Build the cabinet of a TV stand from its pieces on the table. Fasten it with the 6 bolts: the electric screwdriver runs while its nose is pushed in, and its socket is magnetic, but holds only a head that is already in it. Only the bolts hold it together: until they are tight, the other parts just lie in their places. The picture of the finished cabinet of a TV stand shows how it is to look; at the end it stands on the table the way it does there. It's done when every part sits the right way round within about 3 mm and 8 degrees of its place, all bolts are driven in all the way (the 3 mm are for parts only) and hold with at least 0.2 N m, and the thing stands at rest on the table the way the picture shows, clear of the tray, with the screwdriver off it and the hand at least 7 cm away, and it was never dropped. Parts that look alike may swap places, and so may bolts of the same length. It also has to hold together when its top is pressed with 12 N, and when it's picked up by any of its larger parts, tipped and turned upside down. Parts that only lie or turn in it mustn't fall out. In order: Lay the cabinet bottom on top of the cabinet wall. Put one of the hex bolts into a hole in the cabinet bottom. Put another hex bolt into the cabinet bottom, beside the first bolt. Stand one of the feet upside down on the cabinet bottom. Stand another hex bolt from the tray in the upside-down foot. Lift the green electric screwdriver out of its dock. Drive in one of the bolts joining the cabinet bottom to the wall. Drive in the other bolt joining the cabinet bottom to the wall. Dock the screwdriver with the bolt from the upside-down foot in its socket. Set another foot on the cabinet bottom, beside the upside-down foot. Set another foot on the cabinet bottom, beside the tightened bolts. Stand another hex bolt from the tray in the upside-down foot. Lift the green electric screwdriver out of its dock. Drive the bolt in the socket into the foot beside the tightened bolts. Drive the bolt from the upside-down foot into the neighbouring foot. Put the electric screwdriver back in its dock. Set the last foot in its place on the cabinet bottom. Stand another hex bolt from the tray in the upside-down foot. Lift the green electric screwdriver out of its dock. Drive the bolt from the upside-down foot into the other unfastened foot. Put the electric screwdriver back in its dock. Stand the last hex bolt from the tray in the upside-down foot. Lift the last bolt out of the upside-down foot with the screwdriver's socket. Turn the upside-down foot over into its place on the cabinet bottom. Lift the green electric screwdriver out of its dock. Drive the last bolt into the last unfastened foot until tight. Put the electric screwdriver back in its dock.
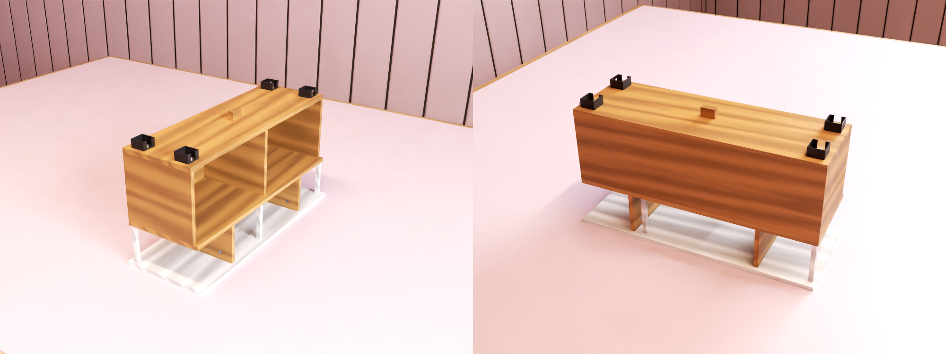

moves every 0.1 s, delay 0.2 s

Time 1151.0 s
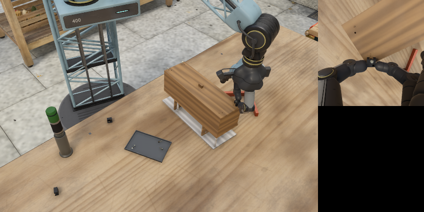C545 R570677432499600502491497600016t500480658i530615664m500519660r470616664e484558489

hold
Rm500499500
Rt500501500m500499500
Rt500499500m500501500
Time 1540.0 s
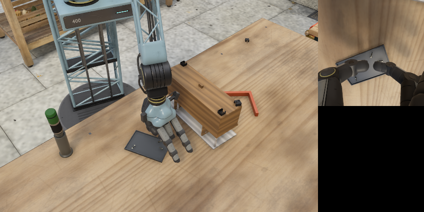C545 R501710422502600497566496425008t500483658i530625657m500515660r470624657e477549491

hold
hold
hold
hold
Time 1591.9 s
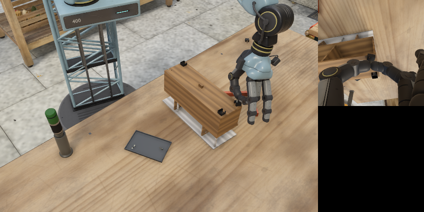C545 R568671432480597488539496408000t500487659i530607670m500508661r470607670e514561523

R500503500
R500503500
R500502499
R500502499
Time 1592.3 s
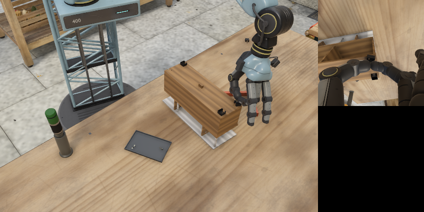C545 R568673432480597488539496408000t500487659i530607670m500508661r470607670e514562523

hold
R499501500m500496497
Rt500501499m500498499
R500500500t500499500m500501500
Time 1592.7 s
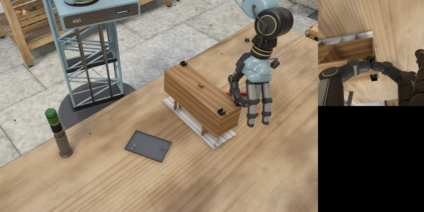C545 R568673431480597488539496408000t500487659i530607670m500508661r470607670e514562523

hold
Rt500497500i500507496m500504500r500507496
Rt500495499i500512492m500506499r500512492
Rt500497499i500513490r500513491
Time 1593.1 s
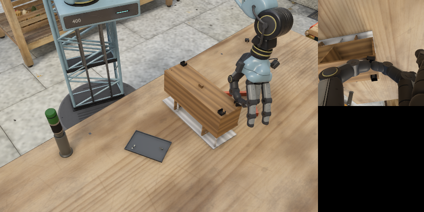C545 R568673431480597488539496408000t500487659i530607670m500509661r470607670e514562523

Ri500511492r500511492
Ri500507494m500501500r500507494
R499499500i500505496r500505496
R499497500
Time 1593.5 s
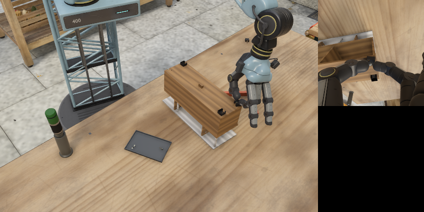C545 R568673431480597488539496408008t500483658i530621660m500515660r470621660e514562523

R500495500
R500493500
R500495500
hold
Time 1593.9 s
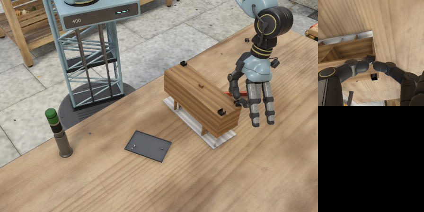C545 R568672432480597488539496408008t500483658i530624657m500515660r470625657e514562523

hold
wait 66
R500496500
R499486501
R499478501
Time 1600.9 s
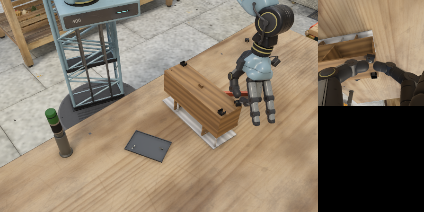C545 R568671432480597488539496408008t500483658i530625657m500515660r470625657e513561523

R500478501
R500484500
hold
hold
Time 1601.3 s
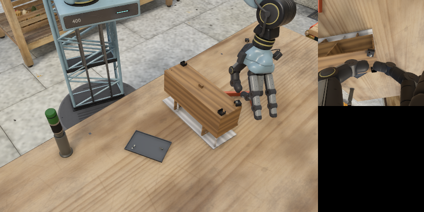C545 R568664432480597488539496408008t500483658i530625657m500515660r470625657e512557524

hold
hold
R500499500
hold
Rt500495505i500497502m500505504r500497502
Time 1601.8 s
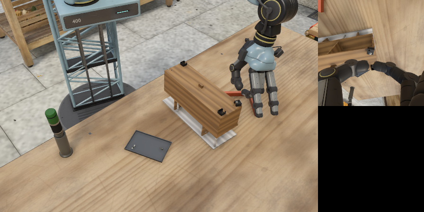C545 R568663432480597488539496408008t500483658i530625657m500515660r470625657e511557524

Rt500477517i500488509m500524516r500489509
Rt500449522i500477516m500552521r500480514
Rt500435515i500472517m500561515r500473517
Rt500443504i500476514m500553503r500476514
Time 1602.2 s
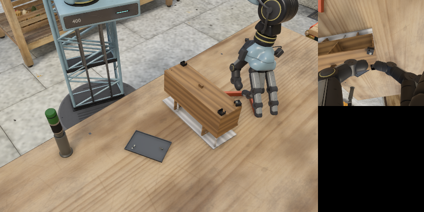C545 R569662432480597488539496408019t500479663i530621660m500521666r470621660e511557524

Rt500464496i500485507r500484508
Rt500483495m500514496
Ri500498501m500505498
hold
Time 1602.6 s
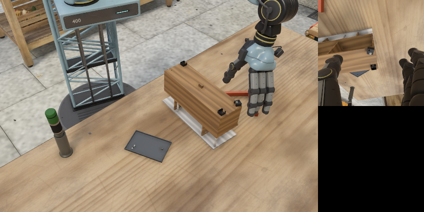C545 R569662432480597488539496408152t500411677i530591678m500587679r470593678e511557524

hold
hold
Rt500499500
hold
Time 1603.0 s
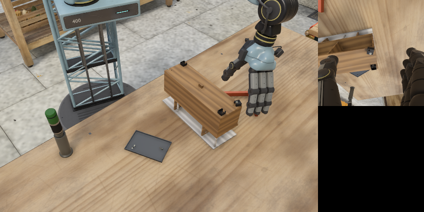C545 R569662432480597488539496408152t500407676i530591678m500590678r470591678e511557524

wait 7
Rt500502500i500498500m500498500r500498500
R497497500t500505500i500495500m500495500r500495500
R492495499t500508500i500492500m500492500r500492500
R479496497500501500500t500510500i500490500m500490500r500490500
R466500494t500511500i500490500m500490500r500490500
R456504493500502500500t500509500i500489500m500489500r500489500e487481503
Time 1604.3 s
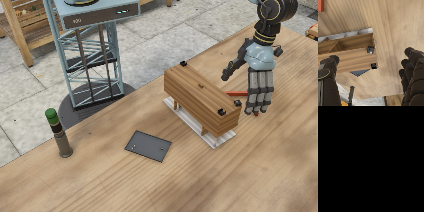C545 R566661432480597488539496408147t500413676i530584679m500583678r470584679e510555524

R451505492500504500500t500507499i500490499m500489499r500490499
R450506493500506500500t500506499i500490499m500489499r500490499
R449505490500507500500t500506500i500490500m500489500r500490500
R450505490501507500500t500507500i500490500m500489500r500490500
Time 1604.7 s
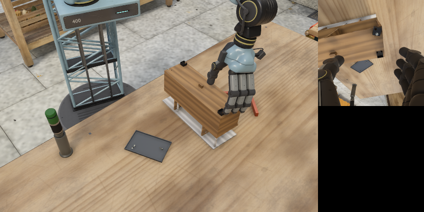C545 R548663429480597489535496406122t500424676i530570678m500569678r470570678e504547525

R450506489501508500500t500508500i500489500m500489500r500489500
R449506489501508500500t500509500i500488500m500488500r500488500
R447506489500508500500t500510500i500488500m500488500r500488500e486490492
R447506490500507500500t500510500i500488500m500488500r500488500
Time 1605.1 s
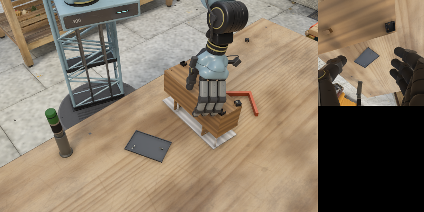C545 R528665425480598491524497403102t500431676i530558678m500557678r470558678e497541521

R448506491500507500500t500510500i500488500m500488500r500488500
R448506490501508499500t500510500i500489500m500495500r500489500
R448505489501508499500t500510500i500495500m500495500r500495500
R449504489501508500500t500510500i500496500m500497500r500496500e486496488
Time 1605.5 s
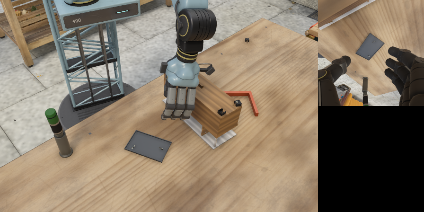C545 R506668421479598494514497401078t500441676i530544678m500543678r470544678e490537517

R450504490500507500500t500511500
R451506491500507500500t500506500i500499500m500500501r500499500
R450507490500508500500t500502500i500497500m500498500r500497500
R449508491501508500500t500502500m500497500
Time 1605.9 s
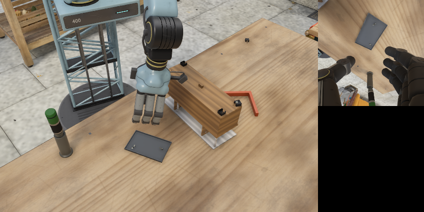C545 R485670417480598497503497400064t500453676i530540678m500540678r470540678e484536512

R448508490501507500500t500502499
R447507491500507500500e484501483
R447506491500507499500t500503500
R449506492500506500500t500502500
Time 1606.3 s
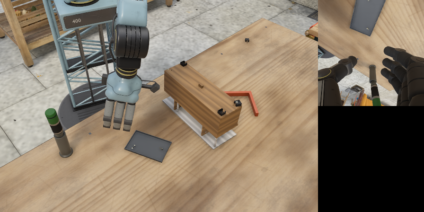C545 R464673413480598500492499400059t500455676i530537678m500537678r470537678e476536505

R449507492500505500500
R457507493500503500500t500503500i500501500m500501500r500501500
R465505495
R475504498t500502500
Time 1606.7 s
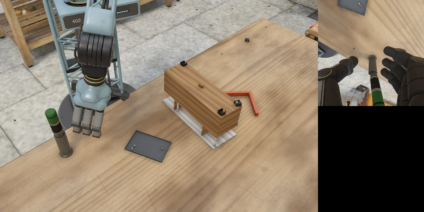C545 R443676410481598502484499401057t500457676i530537678m500537678r470537678e468536498

R482504500m500501500r500501500e497501496
R490502501
R497501501
hold
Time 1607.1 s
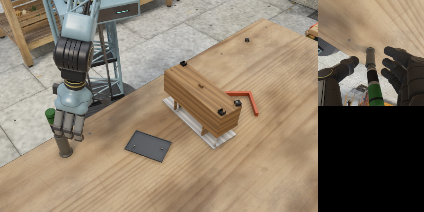C545 R433678409481598502484499401056t500459676i530538678m500538678r470538678e466536495

hold
hold
hold
hold
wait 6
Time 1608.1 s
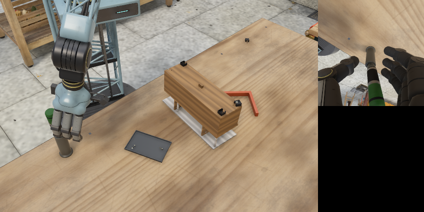C545 R433678410481598502484499401056t500459676i530538678m500538678r470538678e466536495

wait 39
R496502500501501500500
R490505500503501501500
R482509500505500501500
R477511500507500501500
R475511501507500501500
R477511502
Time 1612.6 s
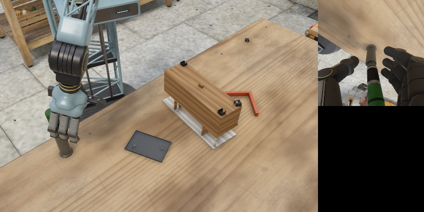C545 R428681410480598507483503401056t500459676i530538678m500538678r470538678e464540490

R482509503502500501500
R486507503
R492504501500500500500
R497501501
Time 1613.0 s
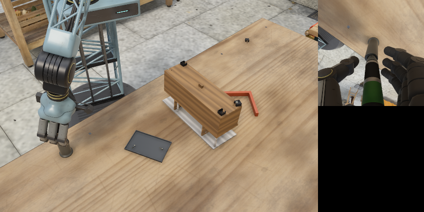C545 R420685411479597513483509402056t500459676i530538678m500538678r470538678e461543486

hold
Ri500499500m500499500r500499500
Rt500504500i500496500m500496500r500496500
Rt500505500i500495500m500495500r500495500
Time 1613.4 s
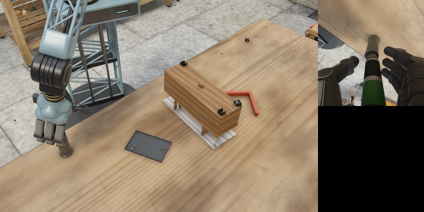C545 R418685411479597512483509402056t500459676i530538678m500538678r470538678e460543486

Ri500495500m500495500r500495500
Rt500505500i500495500m500495500r500495500
Rt500505500i500495500m500495500r500495500
Rt500505500i500495500m500495500r500495500
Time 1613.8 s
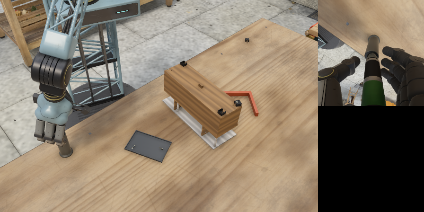C545 R418685411479597512483509402047t500463676i530533678m500534678r470534678e460543486

Rt500505500i500495500m500495500r500495500
Rt500505500i500495500m500495500r500495500
Rt500505500i500495500m500495500r500495500
Rt500505500i500495500m500501500r500495500
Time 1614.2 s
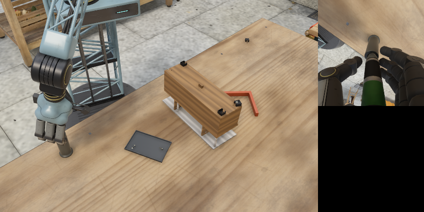C545 R418685411479597512483509402037t500468676i530528678m500528678r470528678e460543486

Rt500505500i500495500r500495500
Rt500505500i500495500r500495500
Rt500505500i500495500r500495500
R500499500t500505500i500495500r500495500
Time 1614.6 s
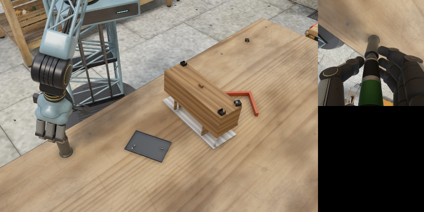C545 R418685411479597512483509402032t500473676i530523678m500528678r470523678e460543486

Rt500499500i500495500r500495500
Ri500495500r500495500
Ri500495500r500495500
Ri500495500r500495500
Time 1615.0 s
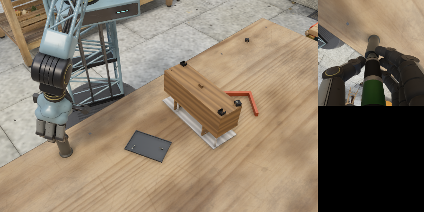C545 R418685411479597512483509402030t500475676i530516678m500529678r470516678e460542486

Ri500495500r500495500
Ri500495500r500495500
Rt500502500i500499500m500499500r500499500
Rt500510497i500496498m500495499r500496498
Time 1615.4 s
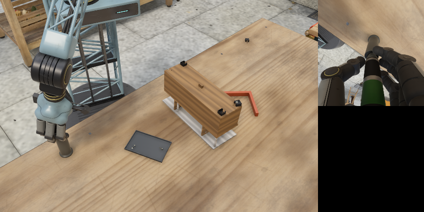C545 R418685411479597512483509402032t500474676i530511678m500529678r470511678e460542486

Rt500517494i500493496m500491497r500493496
Rt500520492i500491496m500489497r500491496
Rt500517493m500489497
Rm500487497
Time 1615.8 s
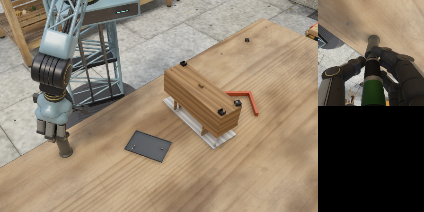C545 R418685411479597512483509402027t500478675i530505676m500528678r470505676e460542486

hold
Rt500516494m500486497
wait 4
R500498498
R500496498
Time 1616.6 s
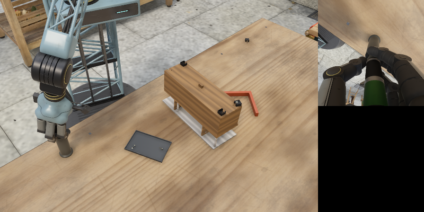C545 R418685412479597512483509402026t500480675i530500674m500529678r470500674e460542486

R501493498
R501490498i500499500m500485496r500499500
R501492499m500483495
Ri500498500m500481495r500498500
R500498500
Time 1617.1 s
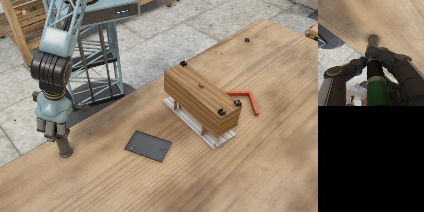C545 R419683411479597512483508402026t500481675i530500674m500530679r470500674e460541487

hold
hold
Rt500515494m500480494
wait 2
Rr500499500
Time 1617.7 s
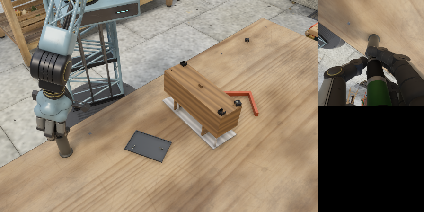C545 R419682411479597512483509402025t500481675i530498674m500530679r470498674e460541487

hold
hold
hold
Ri500499500
hold
Rm500479494
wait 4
Rt500514495
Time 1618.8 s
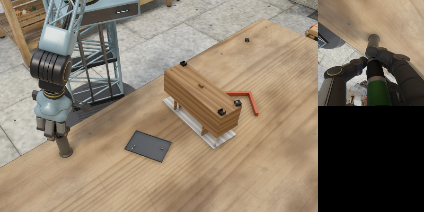C545 R419682411479597512483509402025t500481675i530497674m500530679r470498674e460541487

hold
hold
Rr500499500
Rt500515494
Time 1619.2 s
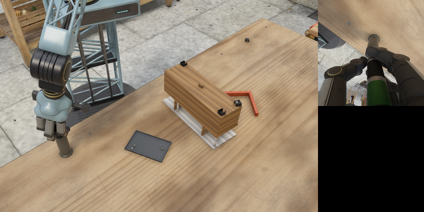C545 R419682411479597512483509402025t500481675i530497674m500530679r470498674e460541487

Rm500478493
hold
hold
hold
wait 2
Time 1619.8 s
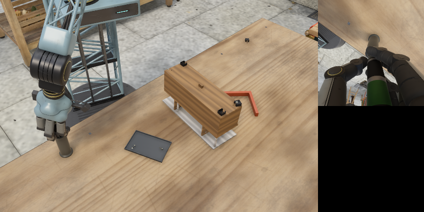C545 R419682411479597512483509402025t500482675i530497674m500530679r470497674e460541487

hold
hold
hold
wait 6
Rt500514495
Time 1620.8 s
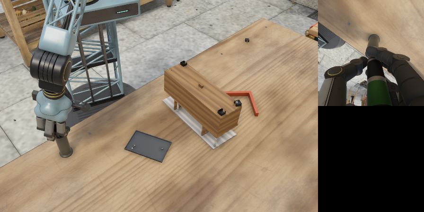C545 R419682411479597512483509402025t500482675i530497674m500530679r470497674e460541487

hold
hold
Ri500499500
hold
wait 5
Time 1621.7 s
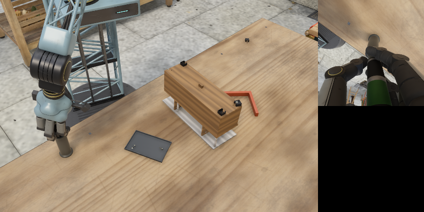C545 R419682411479597512483509402025t500482676i530497674m500530679r470497674e460541487

hold
hold
hold
Rt500513495
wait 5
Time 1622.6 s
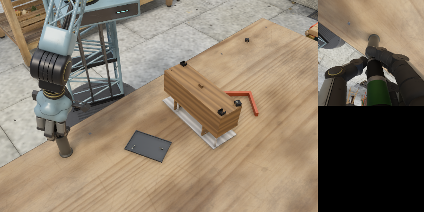C545 R419682411479597512483509402025t500482676i530496674m500530679r470497674e460541487

hold
hold
hold
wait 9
R500493501
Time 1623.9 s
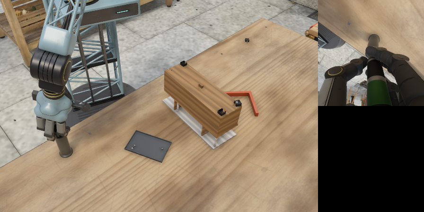C545 R419682411479597512483509402025t500482676i530496674m500530679r470497674e460541487

R500483501
R500470501
R499460501m500477493r500499500
R499454501
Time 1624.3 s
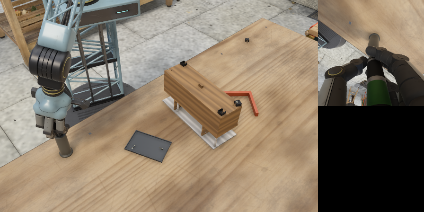C545 R419676411479597512483509402025t500482676i530496674m500530679r470497674e459538490

R500452502
R510456506e501482524
R523465512t500514495m500476492r500499499
R535475519500500500500t500513495m500477493
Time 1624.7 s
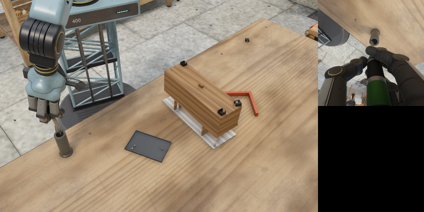C545 R419658413479597512483508402025t500482676i530496674m500530679r470496674e457529499

R539481523499500500500
R541485526499500500500
R543488526499500500500r500501501
R543490527499500500500
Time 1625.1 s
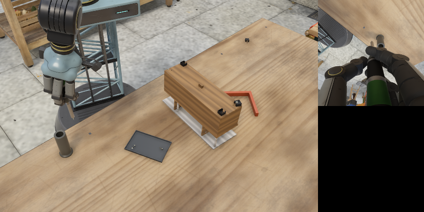C545 R435650421479597510483507402025t500482676i530496674m500530679r470496673e461522512

R542490528498500500500
R543490528m500477492
R544492528498500499500e508491528
R545493527
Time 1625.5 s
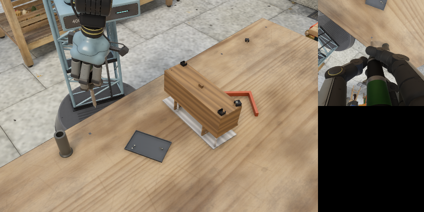C545 R452646432479597508483504401025t500482676i530496674m500530679r470496674e464517525

R544494528499500499500
R544493528498500500500
R543494528
R543494530499500499500
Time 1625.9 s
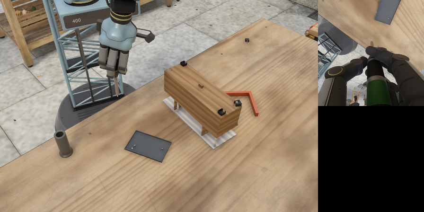C545 R468644442480598505483502401025t500482676i530496674m500530679r470496674e466514533

R543494529499500499500
R543494529498500499500
R543494529498500500500
R543494529498500499500e507500521
